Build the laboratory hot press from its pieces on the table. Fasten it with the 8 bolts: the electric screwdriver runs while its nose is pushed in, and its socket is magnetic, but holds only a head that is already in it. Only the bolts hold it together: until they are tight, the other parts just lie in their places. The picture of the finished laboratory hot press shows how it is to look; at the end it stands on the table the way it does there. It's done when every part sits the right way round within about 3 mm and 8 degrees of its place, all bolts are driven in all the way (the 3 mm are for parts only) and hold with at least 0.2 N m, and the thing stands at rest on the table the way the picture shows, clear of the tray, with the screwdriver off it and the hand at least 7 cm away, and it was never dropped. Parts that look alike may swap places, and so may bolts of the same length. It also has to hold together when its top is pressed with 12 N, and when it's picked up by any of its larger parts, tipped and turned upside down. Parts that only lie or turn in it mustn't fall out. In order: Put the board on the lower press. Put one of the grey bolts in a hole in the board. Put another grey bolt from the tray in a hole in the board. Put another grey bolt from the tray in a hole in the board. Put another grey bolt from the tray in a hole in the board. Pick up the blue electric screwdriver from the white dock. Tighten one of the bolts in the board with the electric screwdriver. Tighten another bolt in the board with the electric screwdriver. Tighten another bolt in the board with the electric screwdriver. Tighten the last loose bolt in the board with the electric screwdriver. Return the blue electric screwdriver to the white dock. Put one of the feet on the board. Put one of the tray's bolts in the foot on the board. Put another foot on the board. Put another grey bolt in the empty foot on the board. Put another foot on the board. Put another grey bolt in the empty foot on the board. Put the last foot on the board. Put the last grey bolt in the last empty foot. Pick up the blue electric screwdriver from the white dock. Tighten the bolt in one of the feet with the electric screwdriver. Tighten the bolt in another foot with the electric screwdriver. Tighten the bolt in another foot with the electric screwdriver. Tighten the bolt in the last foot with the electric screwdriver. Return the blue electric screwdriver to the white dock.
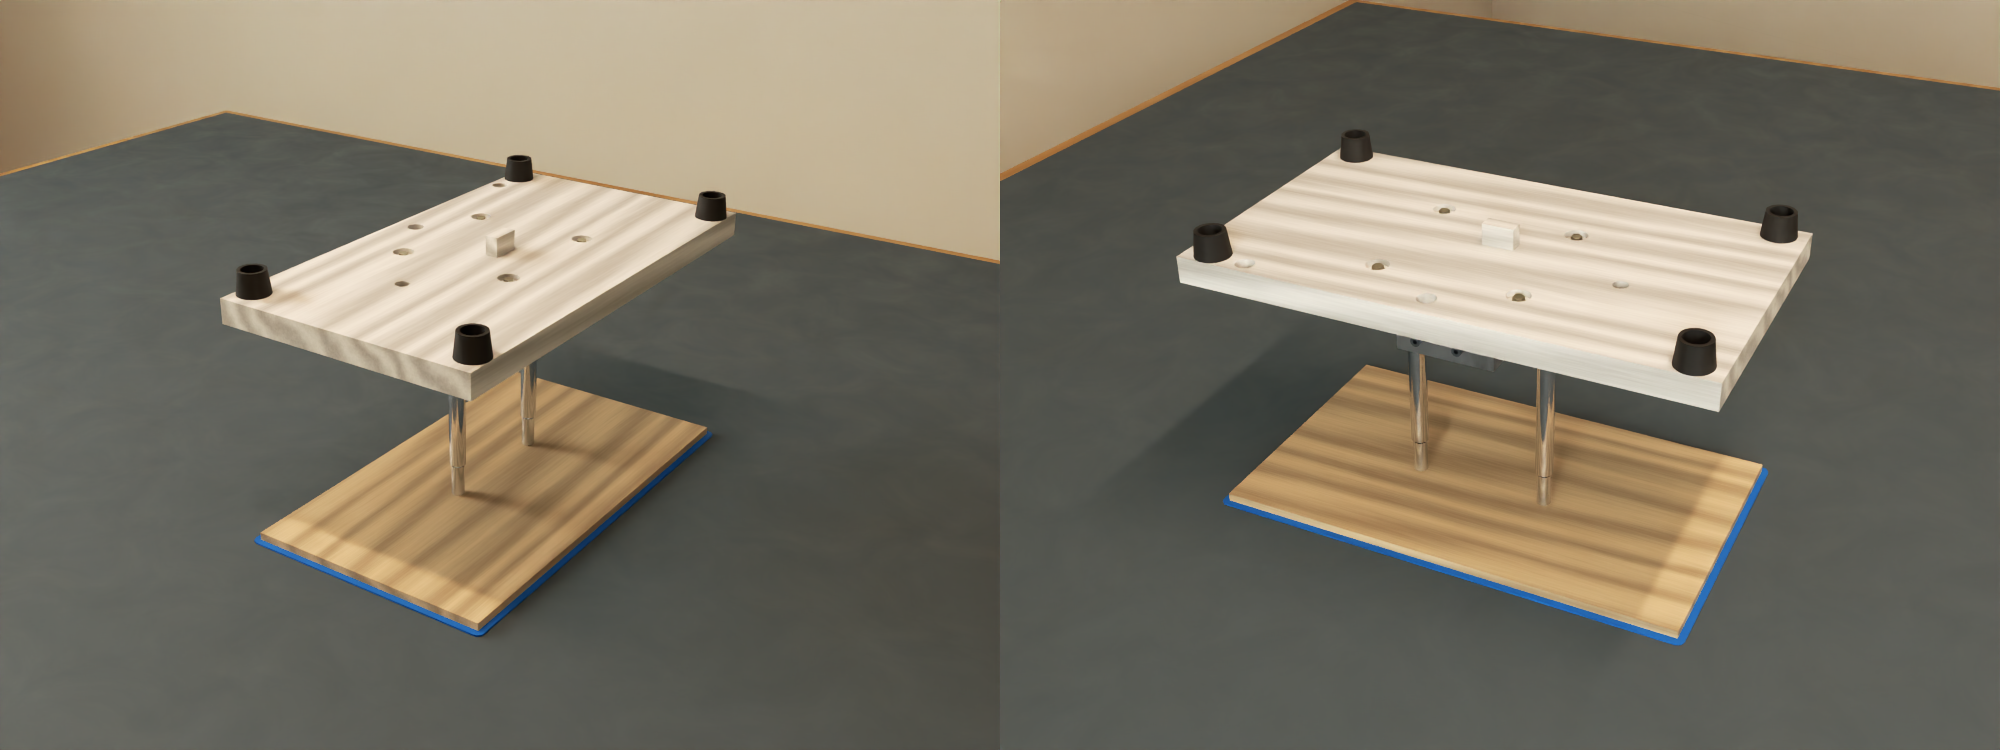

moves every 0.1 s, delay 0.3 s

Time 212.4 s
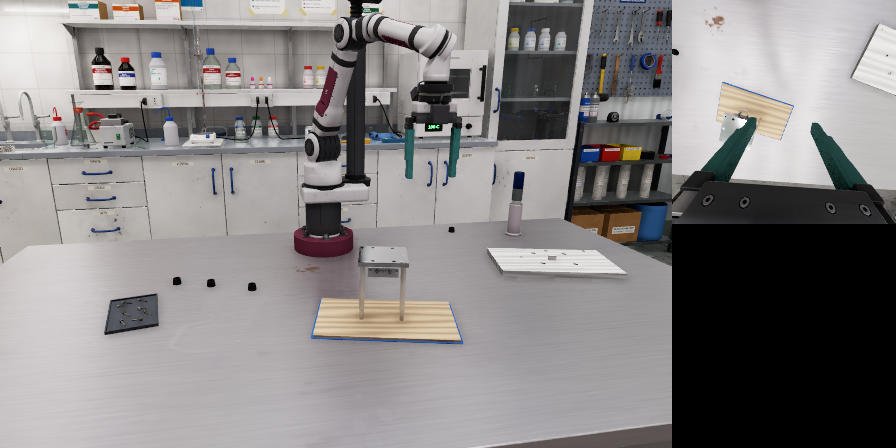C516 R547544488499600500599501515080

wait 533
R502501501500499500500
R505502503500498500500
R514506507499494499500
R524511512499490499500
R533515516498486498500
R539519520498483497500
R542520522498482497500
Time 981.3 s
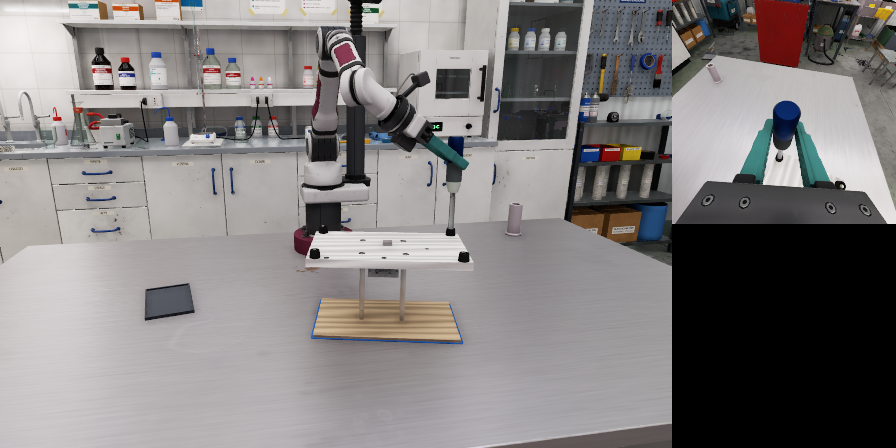C516 R560536478579557522526501404030

hold
R500503500
hold
hold
R500503500
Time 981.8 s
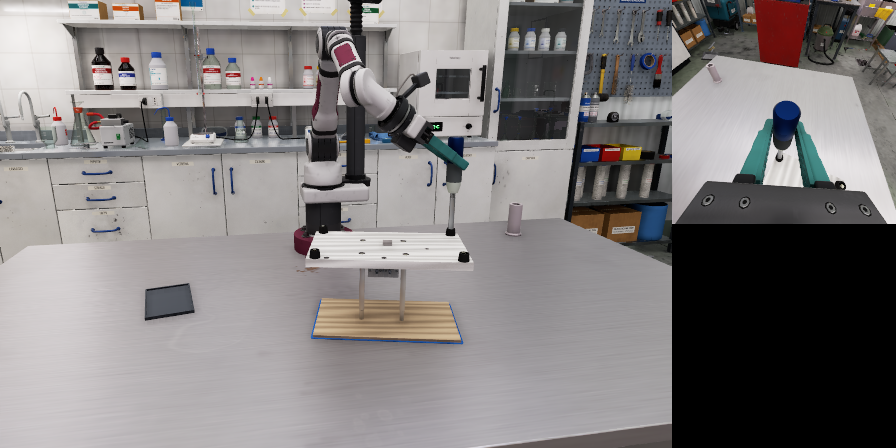C516 R560536478579557522526501404030

R500504500
hold
hold
hold
hold
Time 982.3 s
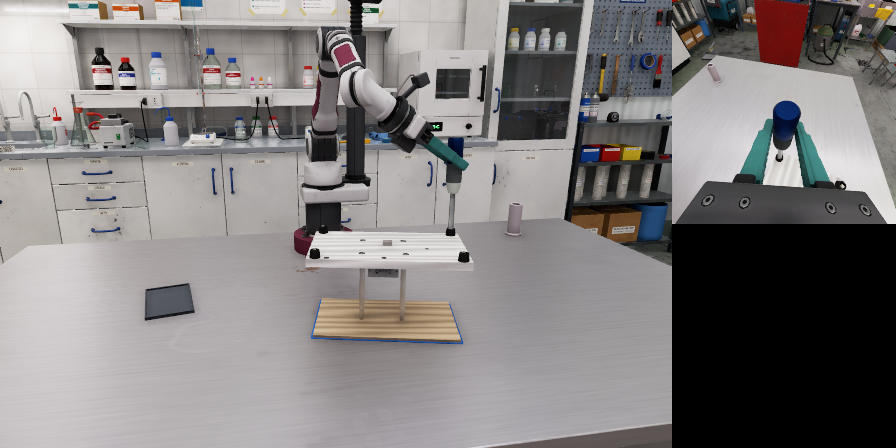C516 R560536478579557522526501404030

hold
hold
R501504500
hold
hold
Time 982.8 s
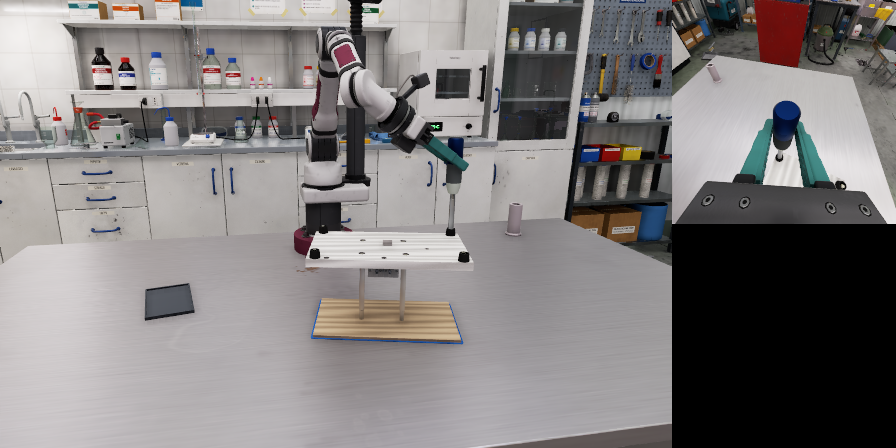C516 R560537478579557522526501404030

R500503500
hold
hold
hold
R500504500
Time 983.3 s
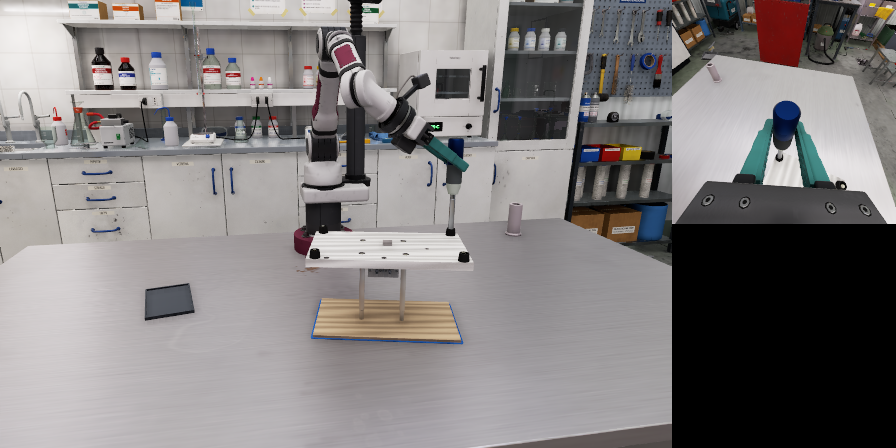C516 R560537478579557522526501404030

hold
hold
hold
hold
hold
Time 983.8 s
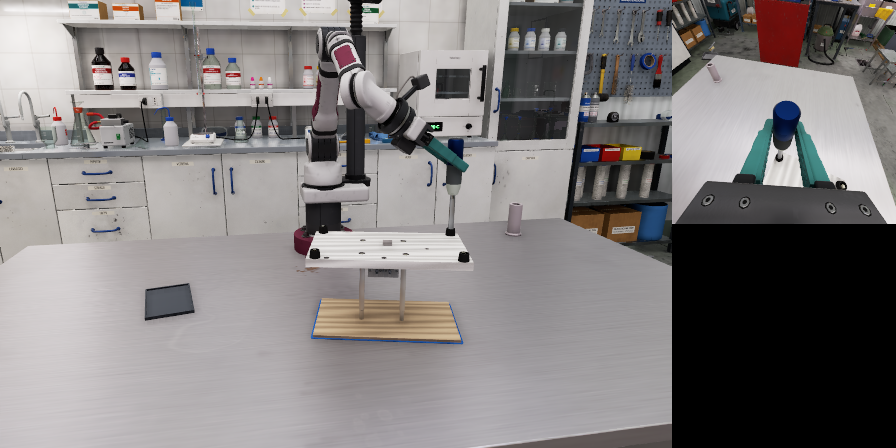C516 R560537478579557522526501404030

hold
hold
hold
hold
hold
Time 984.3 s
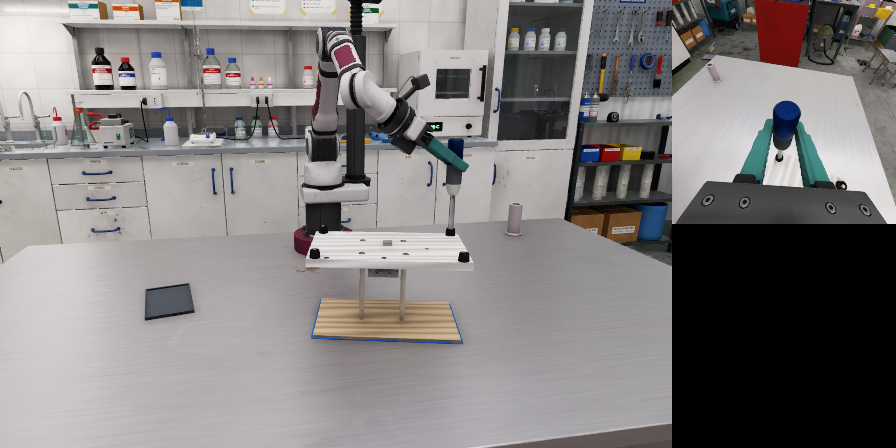C516 R560537478579557522526501404030

hold
hold
hold
hold
hold
hold
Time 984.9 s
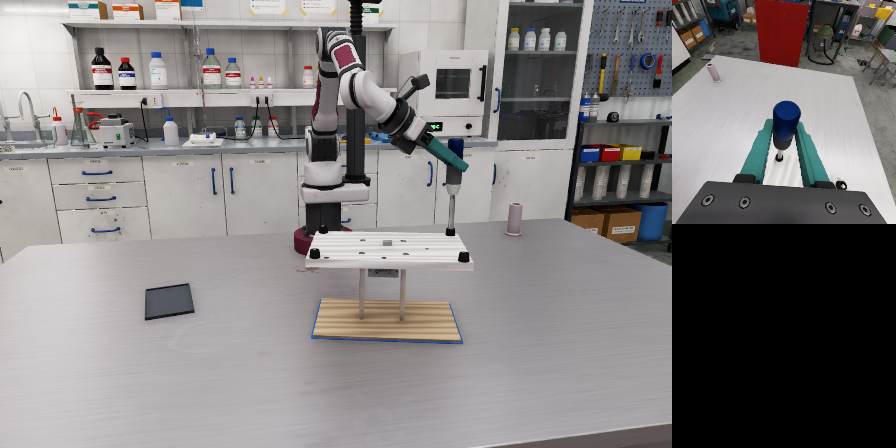C516 R560537478579557522526501404030

hold
hold
hold
hold
hold
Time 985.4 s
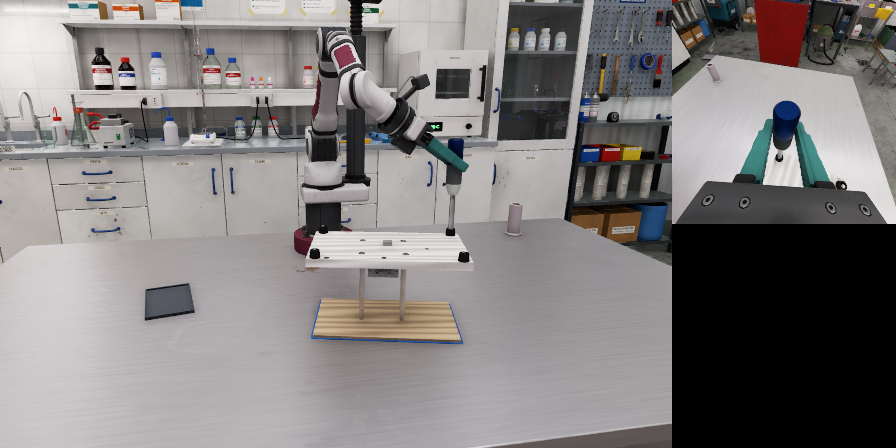C516 R560537478579557522526501404030

hold
hold
hold
hold
hold
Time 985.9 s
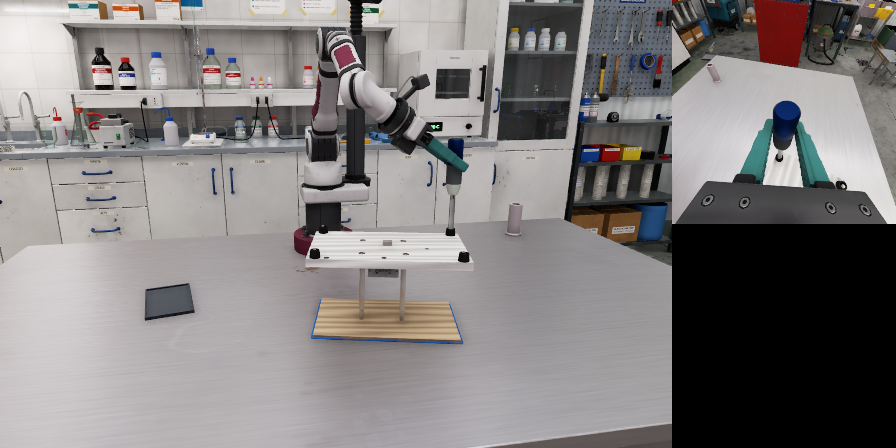C516 R560537478579557522526501404030

hold
hold
hold
hold
hold
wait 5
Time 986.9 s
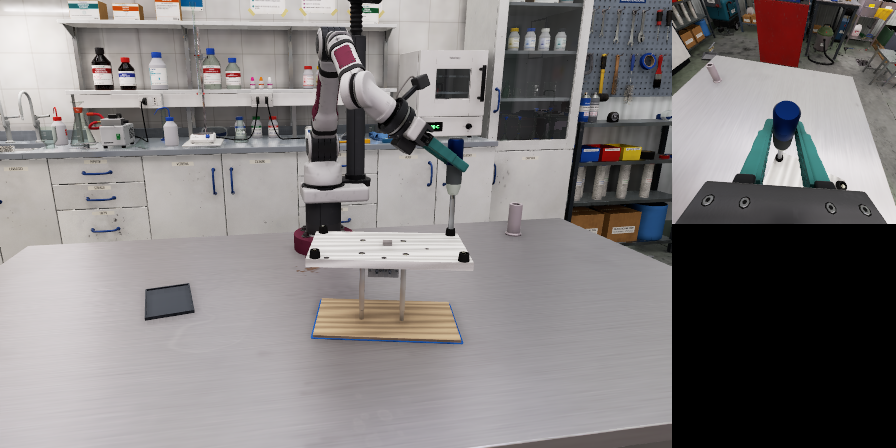C516 R560537478579557522526501404030

hold
hold
hold
hold
hold
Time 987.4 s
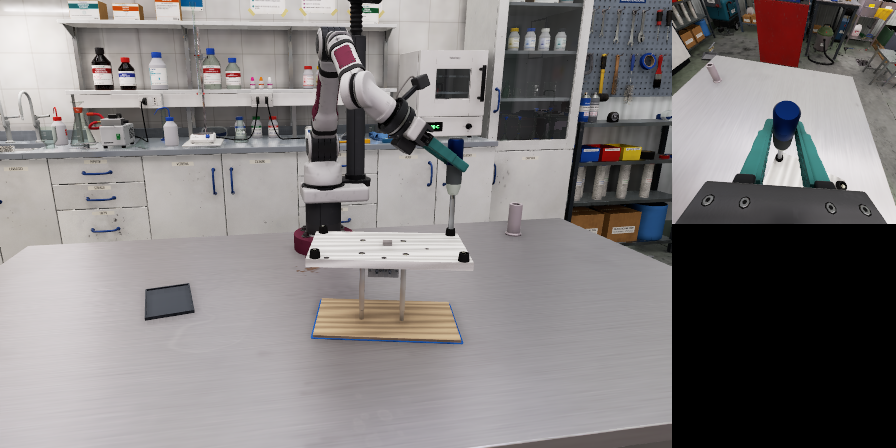C516 R560537478579557522526501404030

hold
hold
hold
hold
hold
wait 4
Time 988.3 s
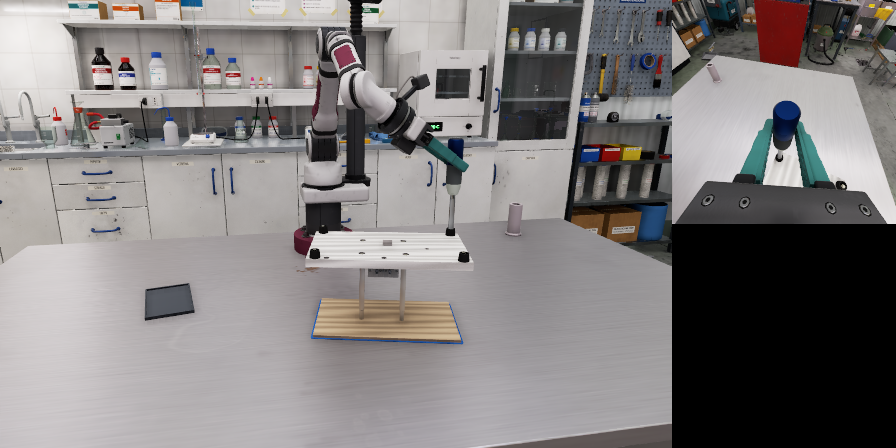C516 R560537478579557522526501404030

hold
hold
R500503500
R500496500
R500487500
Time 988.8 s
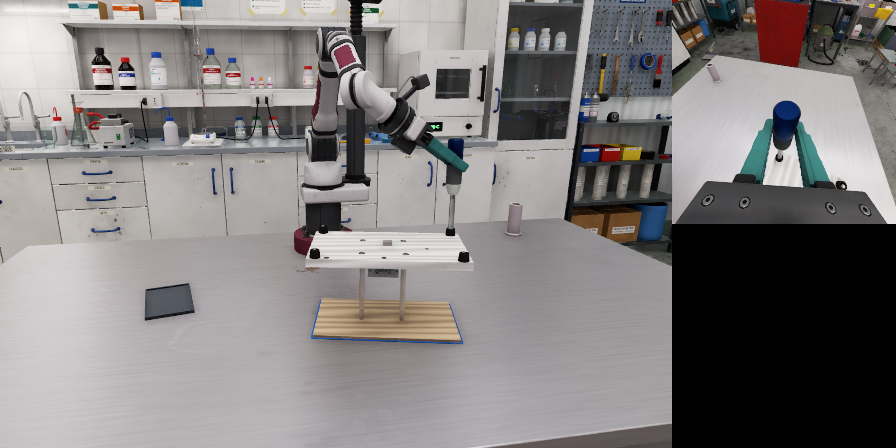C516 R560537478579557522526501404030

R500484498500501500500
R500484494500502500500
R499490484500504500500
R498495470499507501500
R497497459499511500500
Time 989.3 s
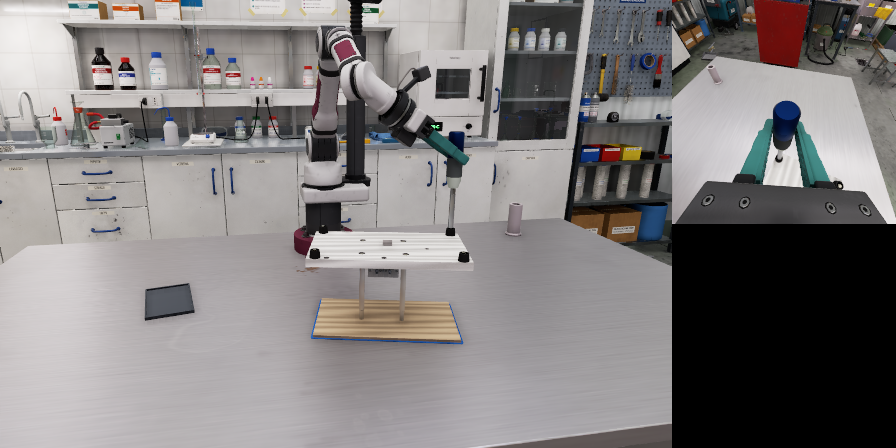C516 R560533478579558522526501403030

R496497451499514500500
R496497448499514500500
R496498449499514499500
R496499457499512498500
R497499469499509498500
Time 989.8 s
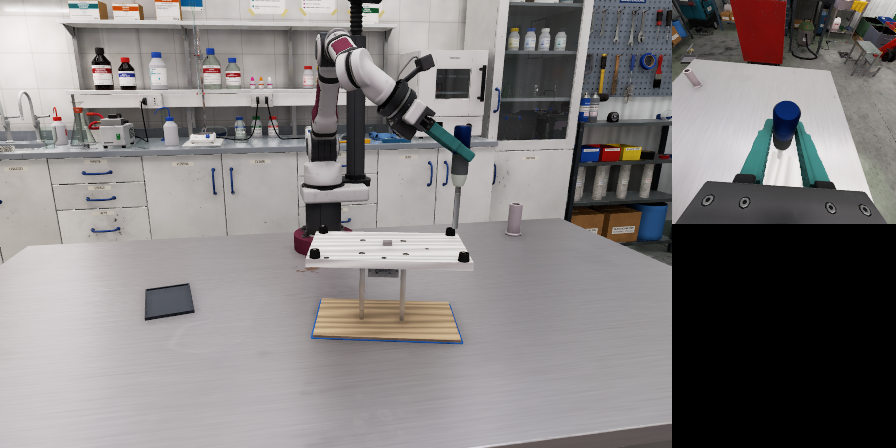C516 R558529458580559508509501400030

R499503481499506499500
R500508492
R500508498
R500503500500501500500
hold
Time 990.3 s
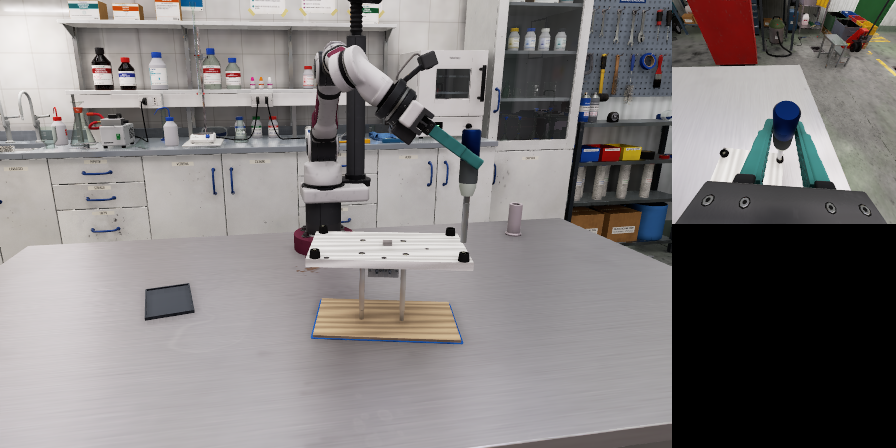C516 R557530441581558495494500400030

hold
hold
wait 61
R500501500
R500502500
R500502501
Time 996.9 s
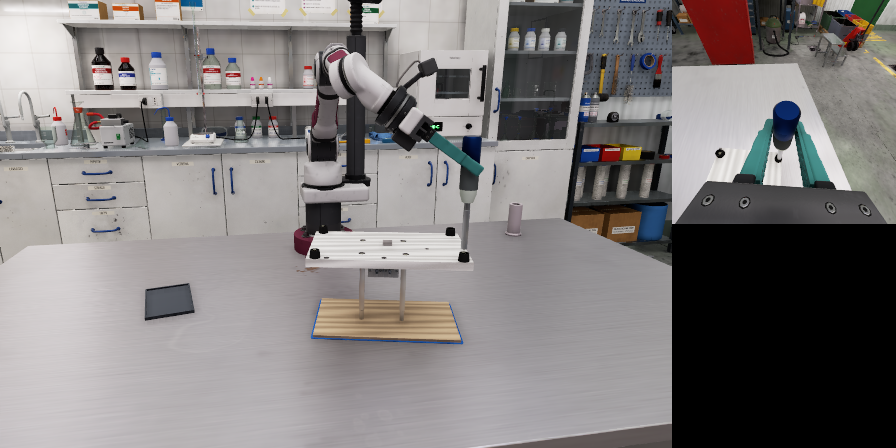C516 R557532440581558494492500400030

hold
R500501500
R500501500
hold
R500500500
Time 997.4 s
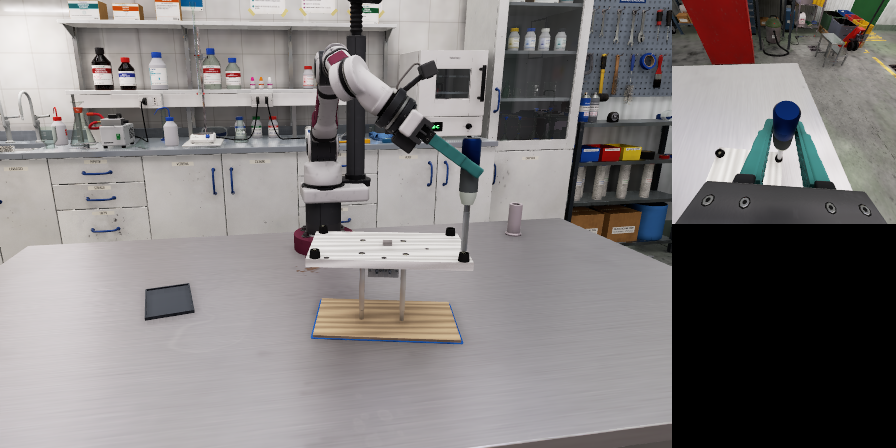C516 R557533441581558494492500400030

R500501500
R500502500
R500502500
R500502500
hold
hold
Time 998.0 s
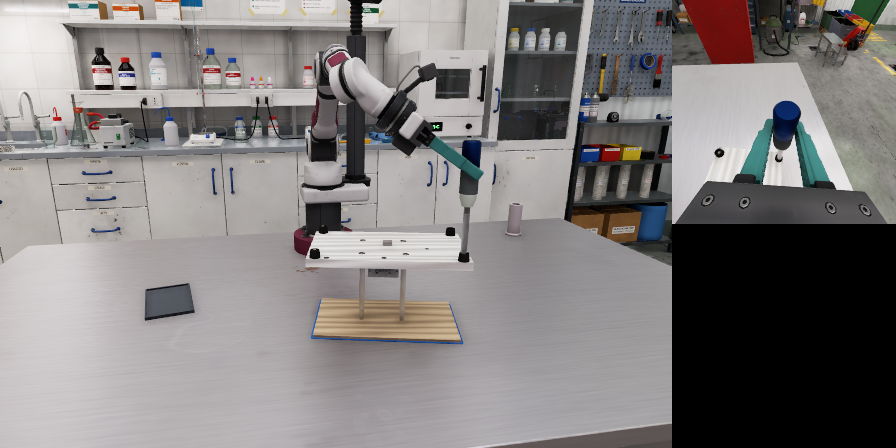C516 R557534441581558494492500400030

R501502501
hold
R502501501
R501500500
R500498500
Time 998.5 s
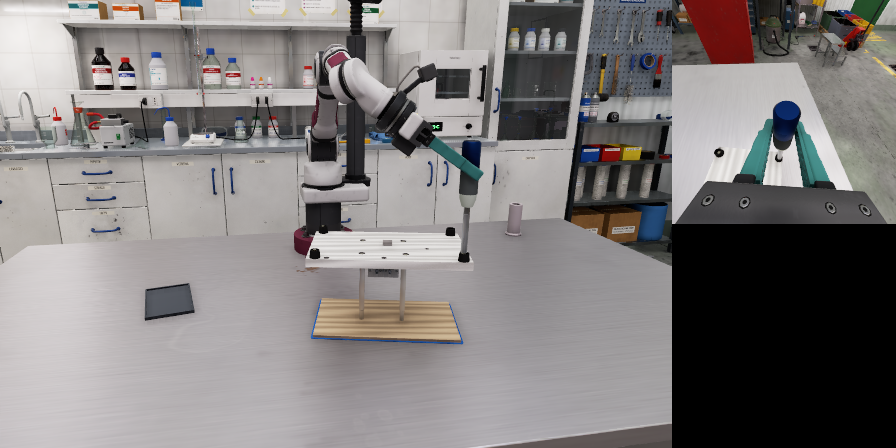C516 R557534441581558494492500400030

hold
hold
R500500500
hold
R499500500
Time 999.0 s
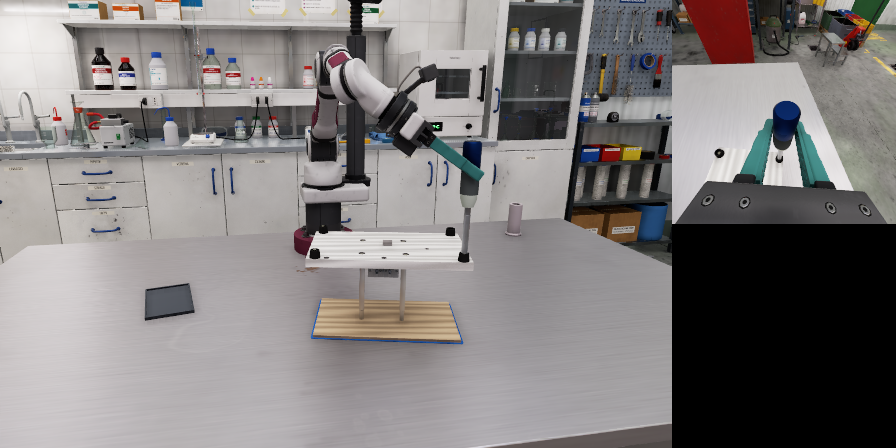C516 R557534441581558494492500400030

R499500500
hold
hold
hold
hold
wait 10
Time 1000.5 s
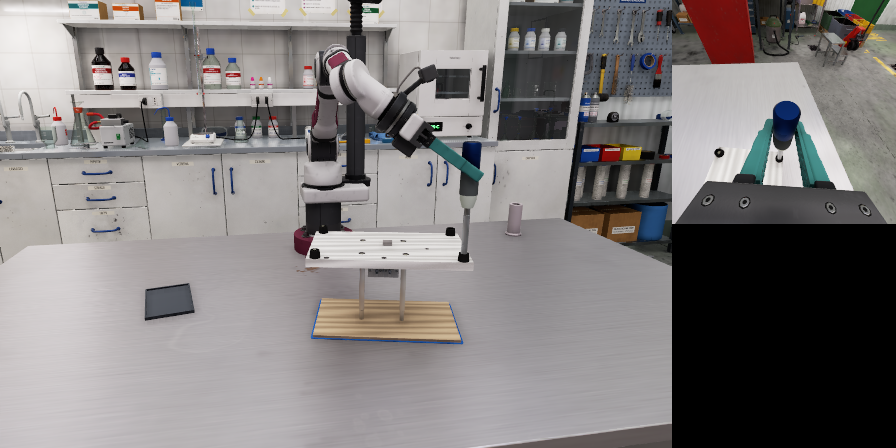C516 R557534441581558494493500400030

hold
hold
hold
hold
hold
hold
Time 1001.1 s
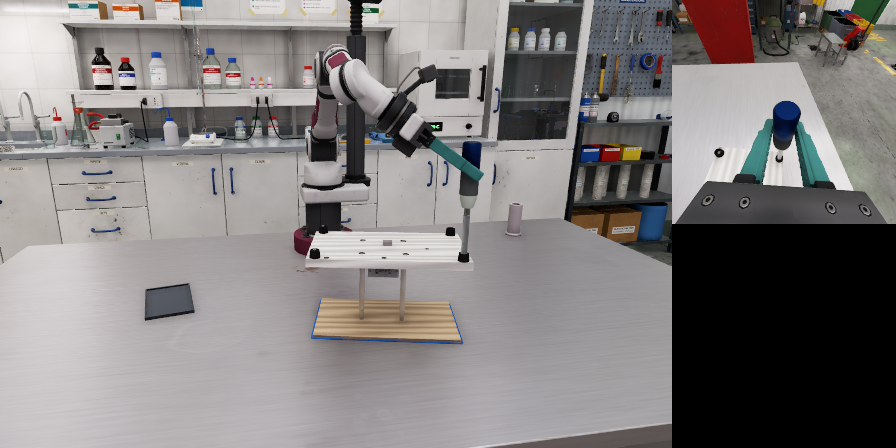C516 R557534441581558494493500400030

hold
hold
hold
hold
hold
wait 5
